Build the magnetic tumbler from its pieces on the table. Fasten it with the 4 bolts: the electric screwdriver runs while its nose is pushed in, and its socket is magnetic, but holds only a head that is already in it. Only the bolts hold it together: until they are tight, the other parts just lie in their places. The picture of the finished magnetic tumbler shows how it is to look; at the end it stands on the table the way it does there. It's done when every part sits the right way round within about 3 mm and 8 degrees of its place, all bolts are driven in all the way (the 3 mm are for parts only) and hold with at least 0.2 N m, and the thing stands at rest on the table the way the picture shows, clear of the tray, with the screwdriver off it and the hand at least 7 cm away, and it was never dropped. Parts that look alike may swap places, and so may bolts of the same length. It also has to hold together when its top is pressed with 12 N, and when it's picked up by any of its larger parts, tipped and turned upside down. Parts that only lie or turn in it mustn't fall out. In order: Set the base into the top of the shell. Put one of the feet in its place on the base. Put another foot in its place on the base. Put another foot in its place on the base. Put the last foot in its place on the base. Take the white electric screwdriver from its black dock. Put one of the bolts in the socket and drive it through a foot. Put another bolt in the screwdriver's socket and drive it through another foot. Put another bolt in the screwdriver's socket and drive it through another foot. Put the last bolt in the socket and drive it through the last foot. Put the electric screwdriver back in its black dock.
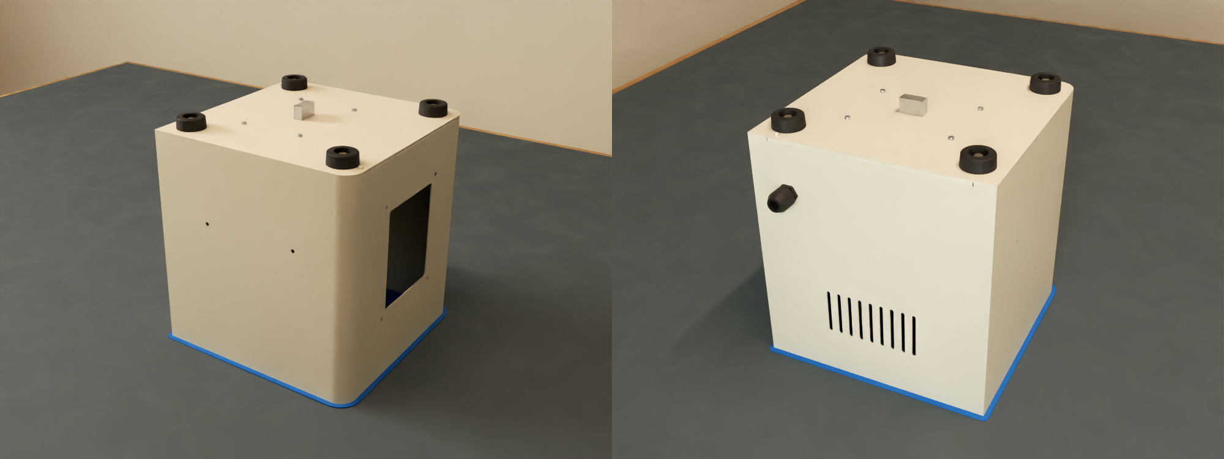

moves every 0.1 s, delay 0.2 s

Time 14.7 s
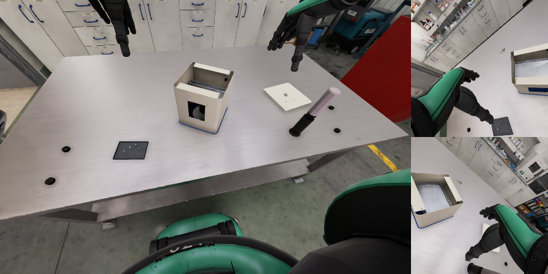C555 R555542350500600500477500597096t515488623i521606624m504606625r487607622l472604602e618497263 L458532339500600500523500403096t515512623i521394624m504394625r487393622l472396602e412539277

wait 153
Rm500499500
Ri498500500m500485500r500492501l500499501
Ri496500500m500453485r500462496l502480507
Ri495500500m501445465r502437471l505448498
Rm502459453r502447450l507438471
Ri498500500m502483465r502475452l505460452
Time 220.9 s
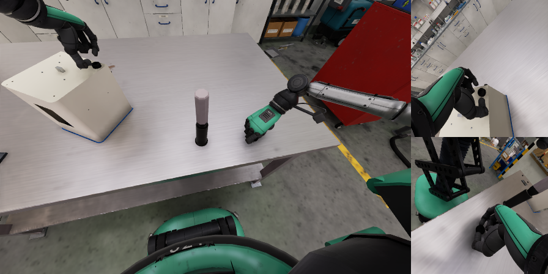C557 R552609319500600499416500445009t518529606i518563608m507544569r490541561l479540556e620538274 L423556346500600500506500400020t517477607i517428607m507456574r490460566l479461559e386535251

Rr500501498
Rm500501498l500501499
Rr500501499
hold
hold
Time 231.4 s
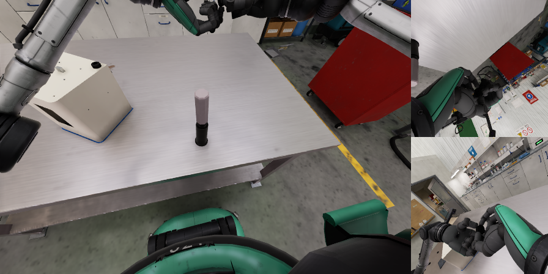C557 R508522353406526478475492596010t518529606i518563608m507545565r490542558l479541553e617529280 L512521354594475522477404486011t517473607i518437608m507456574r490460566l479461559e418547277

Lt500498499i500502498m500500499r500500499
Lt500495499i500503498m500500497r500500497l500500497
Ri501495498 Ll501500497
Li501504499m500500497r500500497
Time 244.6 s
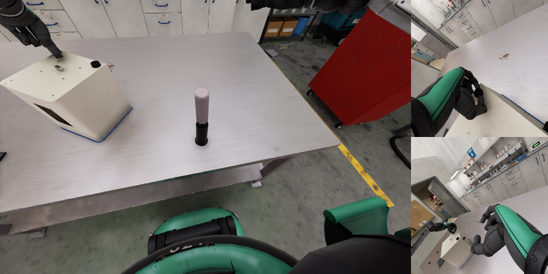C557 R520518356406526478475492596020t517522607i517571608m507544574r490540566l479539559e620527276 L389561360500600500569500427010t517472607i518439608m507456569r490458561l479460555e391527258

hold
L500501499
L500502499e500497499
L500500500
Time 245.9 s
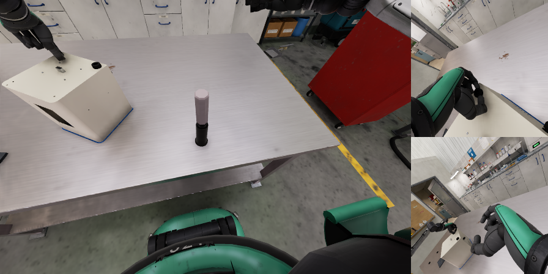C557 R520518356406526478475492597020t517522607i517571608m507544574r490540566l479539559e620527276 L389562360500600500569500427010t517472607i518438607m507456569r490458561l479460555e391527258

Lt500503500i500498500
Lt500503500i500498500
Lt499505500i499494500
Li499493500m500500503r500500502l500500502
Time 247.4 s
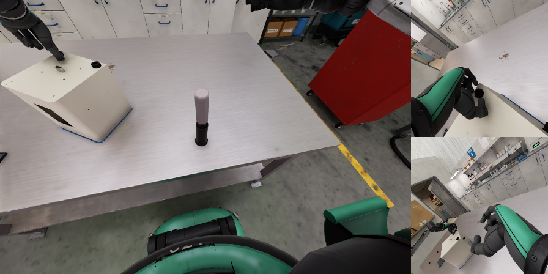C557 R520518356406526478475492596020t517522607i517571608m507544574r490540566l479539559e620527276 L389561360500600500569500427021t516478607i517427608m506456574r490460566l479461559e391527258

L503491498
L505492497
L504493497
L502494498
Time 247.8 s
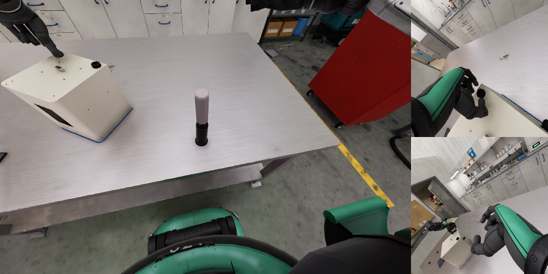C557 R520518356406526478475492596020t517522607i517571608m507544574r490540566l479539559e620527276 L390558359500600500569500427020t516478607i517429608m506456574r490460566l479461559e391526258

L501496499
hold
hold
hold
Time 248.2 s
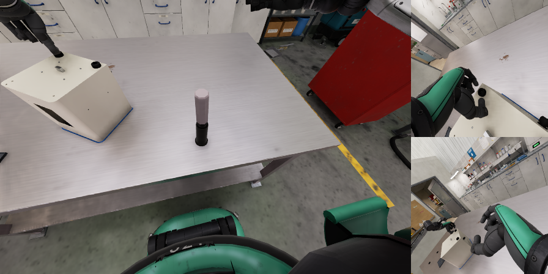C557 R520518356406526478475492596020t517522607i517571608m507544574r490540566l479539559e620527276 L391556359500600500569500427020t516478607i517429608m506456574r490460566l479461559e391526258

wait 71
B500503500
B500510500
B500519500
B500528500
B500537501
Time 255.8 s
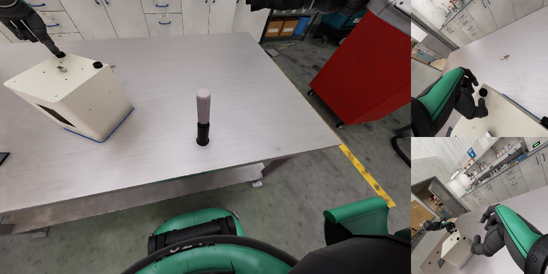C557 R520519356406525478475492597020t517522607i517571608m507544574r490540566l479539559e619527276 L390556359500600500569500427020t516478607i517429608m506456574r490460566l479461559e390526258

B500545501
B500552500
B500557500
B500561501
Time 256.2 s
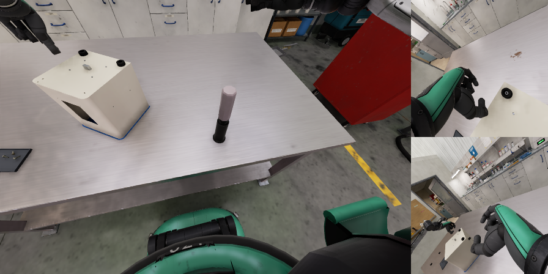C557 R520518356406525478475492596020t517522607i517571608m507544574r490540566l479539559e619527276 L391556359500600500569500427020t516478607i517429608m506456574r490460566l479461559e391526258

B501564501
B501565501
B500565501
B500563500
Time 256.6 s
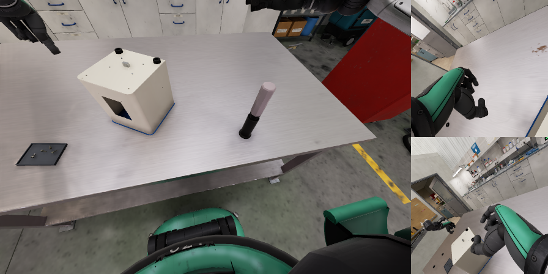C557 R520518356406526478475492596020t517522607i517571608m507544574r490540566l479539559e620527276 L391556359500600500569500427020t516478607i517429608m506456574r490460566l479461559e391526258

B500559500
B500554501
B500549501
B500541500
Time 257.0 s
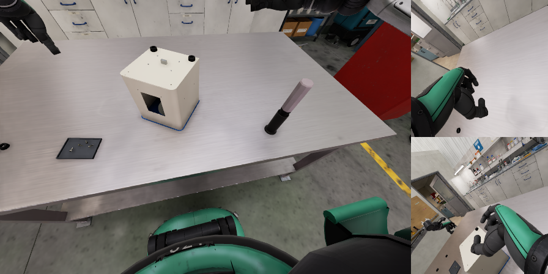C557 R520518356406526478475492596020t517522607i517571608m507544574r490540566l479539559e623527277 L391556359500600500569500427020t516478607i517429608m506456574r490460566l479461559e394526259

B500533500
B500524500
B500514500
hold
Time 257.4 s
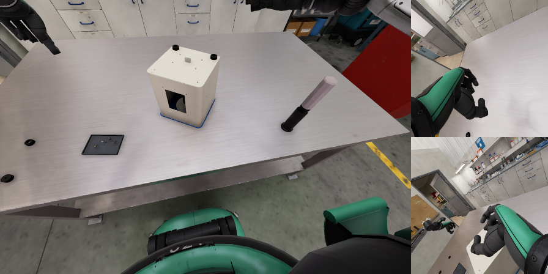C557 R520518356406526478475492596020t517522607i517571608m507544574r490540566l479539559e620527276 L391557359501600500569500427020t516478607i517429608m506456574r490460566l479461559e392526258

hold
hold
hold
hold
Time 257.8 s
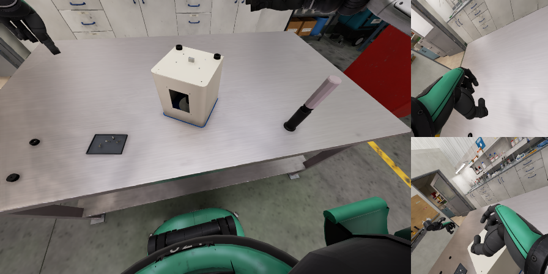C557 R520518356406525478475492597020t517522607i517571608m507544574r490540566l479539559e619527276 L391556359500600500569500427020t516478607i517429608m506456574r490460566l479461559e391526258

hold
hold
hold
hold
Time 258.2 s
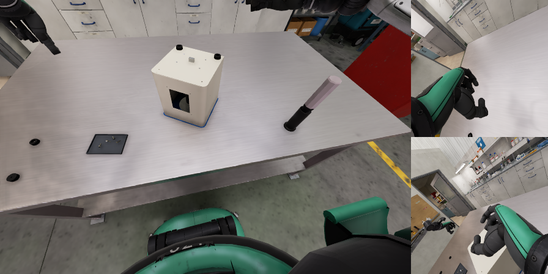C557 R520518356406526478475492596020t517522607i517571608m507544574r490540566l479539559e620527276 L391556359500600500569500427020t516478607i517429608m506456574r490460566l479461559e391526258

hold
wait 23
L500499499
L499496498
L496495494500498500500
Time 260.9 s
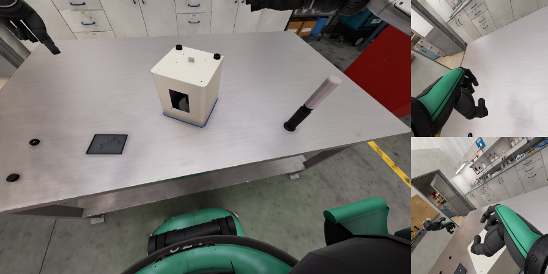C557 R520518356406526478475492596020t517522607i517571608m507544574r490540566l479539559e620527276 L391556359500600500569500427020t516478607i517429608m506456574r490460566l479461559e391526258

L492498486500496500500
L488504479500494500500
L483512472500492500500
L480518468500490500500
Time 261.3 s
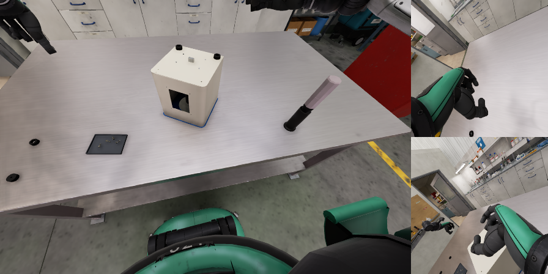C557 R520518356406526478475492596020t517522607i517571608m507544574r490540566l479539559e620527276 L387556353500600500573500431020t516478607i517429608m506456574r490460566l479461559e388526254

L479523465500487500500
L479526465499486500500
L479528465499486499500
L479529466499487499500
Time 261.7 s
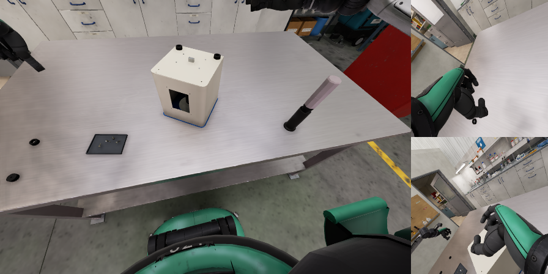C557 R520518356406526478475492596020t517522607i517571608m507544574r490540566l479539559e620527276 L380564340500600501582501443020t516478607i517429608m506456574r490460566l479461559e381530241

L481530467499487500500
L482532468500486500500
L483535469500486500500e495502479
L484536471499487500500
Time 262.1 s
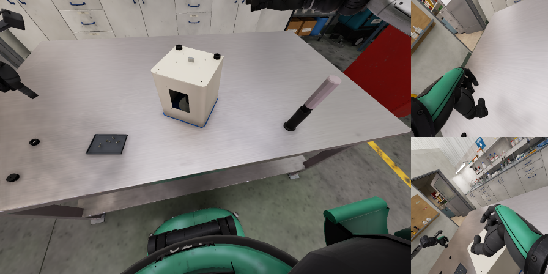C557 R520518356406526478475492596020t517522607i517571608m507544574r490540566l479539559e620527276 L371579324500600500593500464020t516478607i517429608m506456574r490460566l479461559e378533230

L485536474499488500500
L486536477500489500500
L490531484500491500500
L494524490500494500500
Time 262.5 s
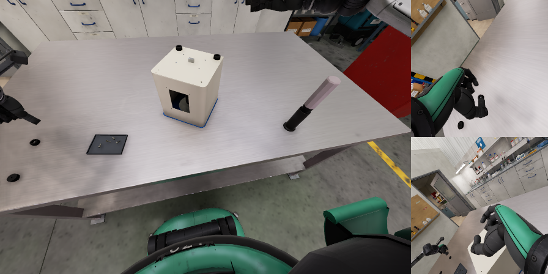C557 R520519356406526478475492596020t517522607i517571608m507544574r490540566l479539559e620527276 L364595313500600500598500481020t516478607i517429608m506456574r490460566l479461559e377535223

L497516495500497500500
L499509498500498500500
L500504500
L500502501
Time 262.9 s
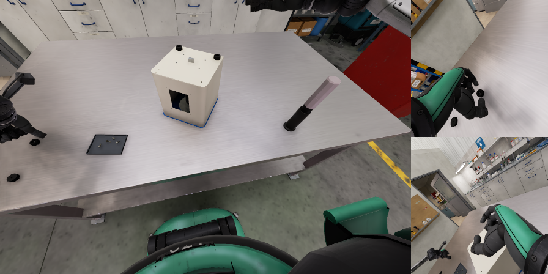C557 R520519356406526478475492596020t517522607i517571608m507544574r490540566l479539559e620527276 L362603310500600500599500488020t516478607i517429608m506456574r490460566l479461559e377536223

hold
hold
hold
hold
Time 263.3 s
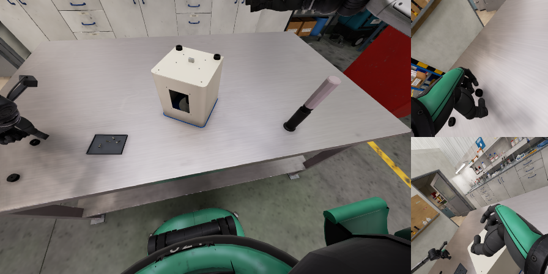C557 R520519356406526478475492596020t517522607i517571608m507544574r490540566l479539559e620527276 L362603310500600500599500488020t516478607i517429608m506456574r490460566l479461559e377537223

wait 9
L499500499
L497502497
L494505495
L493508495
L493509496
L495508497
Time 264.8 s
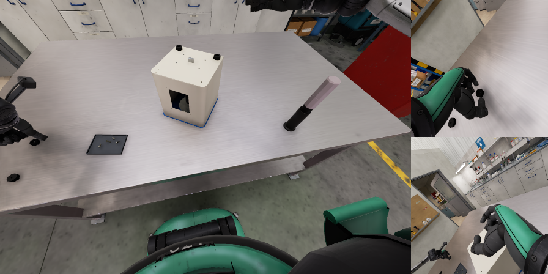C557 R520519356406526478475492596020t517522607i517571608m507544574r490540566l479539559e620527276 L361605309500600500599500488020t516478607i517429608m506456574r490460566l479461559e377537222

L498505499
hold
hold
hold
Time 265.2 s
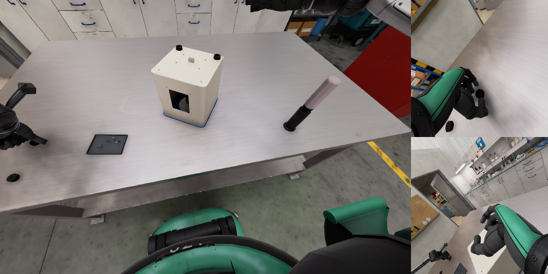C557 R520519356406526478475492596020t517522607i517571608m507544574r490540566l479539559e620527276 L359608308500600500599500488020t516478607i517429608m506456574r490460566l479461559e377537222

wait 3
L500501499
L500502499
L500503500
L500504500
L500504500
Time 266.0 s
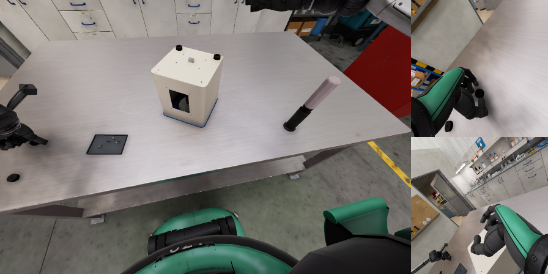C557 R520519356406526478475492596020t517522607i517571608m507544574r490540566l479539559e620527276 L359609308500600500599500488020t516478607i517429608m506456574r490460566l479461559e377537222

L500504500
L500504500
L500499500
Li500499501
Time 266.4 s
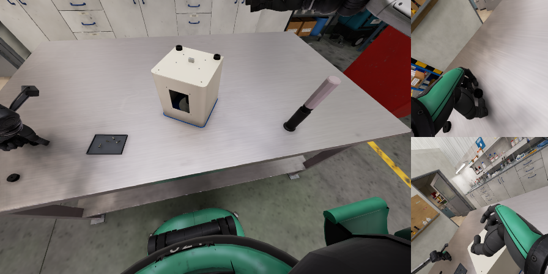C557 R520519356406526478475492596020t517522607i517571608m507544574r490540566l479539559e619527276 L359610308500600501599500488020t516478606i517429607m506456574r490460566l479461559e377538222

hold
L500500500
hold
hold
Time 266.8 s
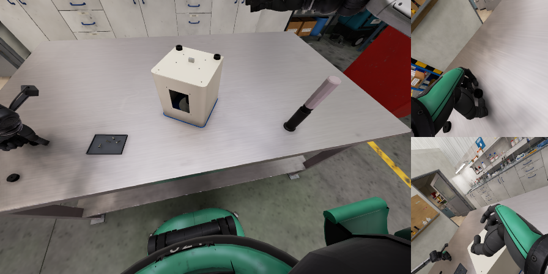C557 R520519356406526478475492596020t517522607i517571608m507544574r490540566l479539559e620527276 L359610308500600500599500488020t516477607i517429608m506456574r490460566l479461559e377538222

hold
Lt501497500i500503500
Lt501495500i500505500
hold
Li500505500
Li500505500
Lt500499500
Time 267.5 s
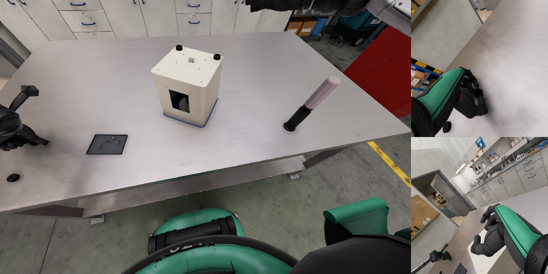C557 R520519356406526478475492596020t517522607i517571608m507544574r490540566l479539559e620527276 L359610308500600500599500488013t517473607i517433608m506456574r490460566l479461559e377538222

Lt500498500i500505500
Lt500497500i500505500
Lt500498500i500501500
Lt500498498i500502498m500500499
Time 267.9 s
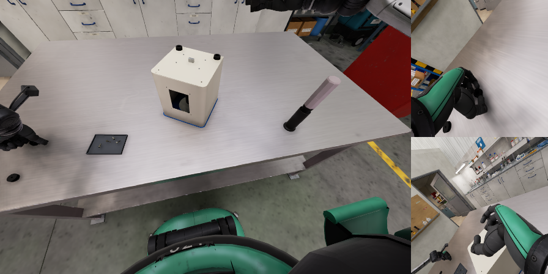C557 R520519356406526478475492596020t517522607i517571608m507544574r490540566l479539559e620527276 L359610308500600500599500488010t517471607i518437608m506457574r490460566l479461559e377538222

Lt501497498i501503498m501500497r500500497l500500497
Lt501496498i501505498
Lt500497499m500500497r500500497
Lm500500497r500500497l500500498
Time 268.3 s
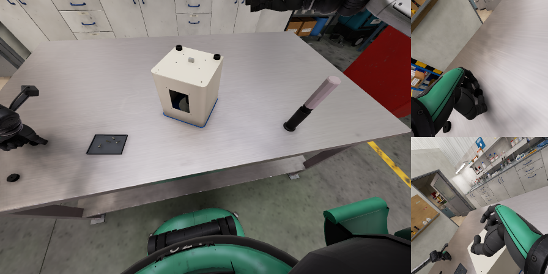C557 R520519356406526478475492596020t517522607i517571608m507544574r490540566l479539559e620527276 L359610308500600500599500488009t518471607i518437608m507456571r490460563l479461557e377538222

Lm500500497l500499498
Lm500500497r500499497l500499498
Lm500500497l500499498
Lr500499498
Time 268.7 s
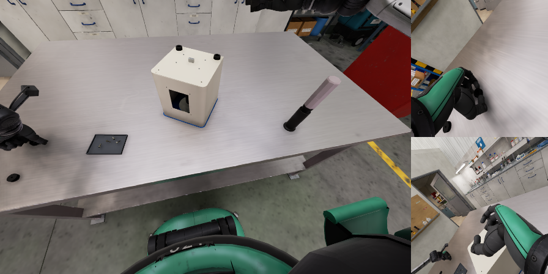C557 R520519356406526478475492596020t517522607i517571608m507544574r490540566l479539559e620527276 L359610308500600500599500488009t518471607i518437608m506456568r490459560l479460554e377538222

Lm500499498
Lr500499499
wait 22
Lt499497498
hold
hold
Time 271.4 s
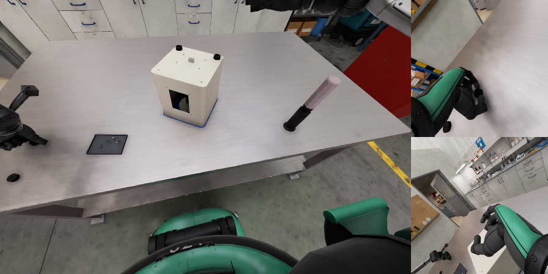C557 R520519356406526478475492596020t517522607i517571608m507544574r490540566l479539559e620527276 L359610308500600500599500488010t518471607i518437608m506455565r490458558l478459553e377538222

hold
hold
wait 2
L501498500
L501493500500501500500
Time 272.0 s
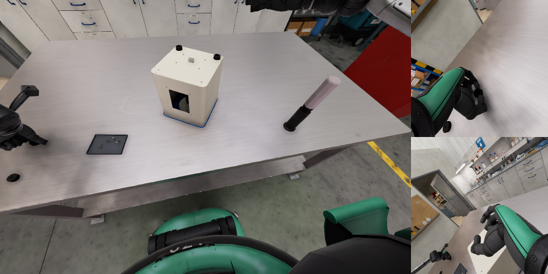C557 R520519356406526478475492596020t517522607i517571608m507544574r490540566l479539559e620527276 L359610308500600500599500488010t517471607i518437608m506455565r490458558l478459553e377538222

L504485502500503500500
L510478503500505500500
L518473506499508500500
L527469509500511500500
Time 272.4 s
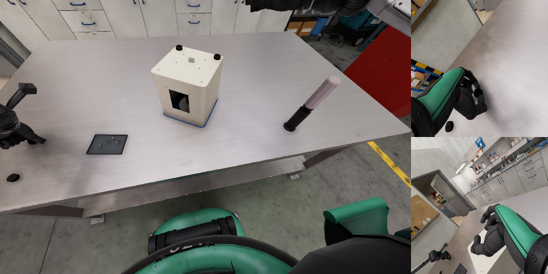C557 R520519356406526478475492596020t517522607i517571608m507544574r490540566l479539559e620527276 L360605308500600500599500485010t517471607i518437608m506455565r490458558l478459553e377536221

L535467512500514500500
L540466514500516500500
L542468516500517500500
L543472515499518500500
